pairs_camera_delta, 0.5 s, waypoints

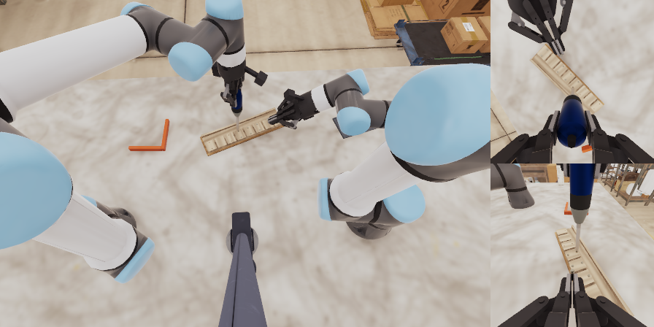R 102 -153 866, -80 28 53, -5 -91 41, 2. L -30 -207 766, 5 41 91, -34 86 -38, 36. Camera 841, 0 -41 -91

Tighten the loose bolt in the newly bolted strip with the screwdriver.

R: position x=+0 y=+0 z=+0 grip=-2 | L: position x=+1 y=+2 z=+2 grip=-10
